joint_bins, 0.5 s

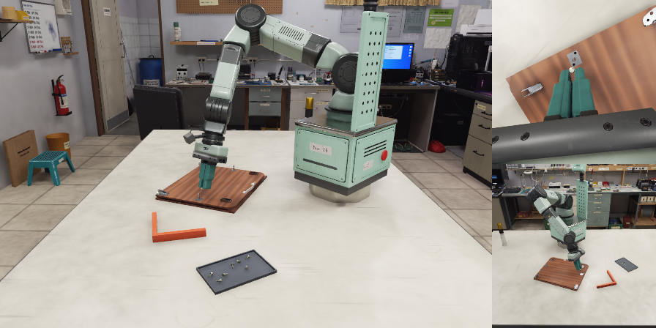R joints -17 65 46 116 -94 25 -151, 235 369 58, -5 29 -95, 98 18 0, 6. Camera -596 1012 487, 67 -66 -33, -70 -72 1

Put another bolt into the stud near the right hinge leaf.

123 137 123 122 117 127 136 20
